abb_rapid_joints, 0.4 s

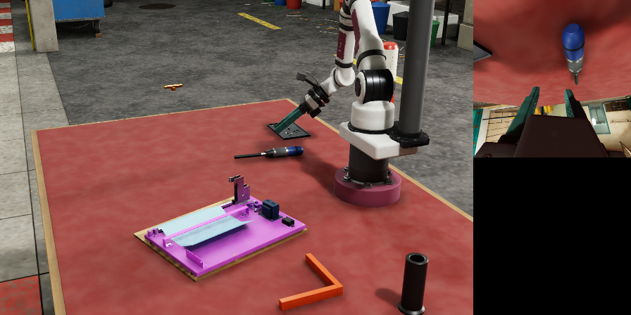R joints 105 40 128 67 59 11, 97 -352 837, 73 -24 -64, 42 90 15, 42. Camera 795 1218 1456, -31 -87 -38, -94 34 -2
MoveAbsJ [105.0,39.9,127.9,66.5,59.2,11.4], vmax, fine, tool0;
g_MoveTo 42.4;

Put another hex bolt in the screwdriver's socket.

MoveAbsJ [98.9,35.2,121.4,63.7,40.0,53.7], vmax, fine, tool0;
g_MoveTo 24.3;
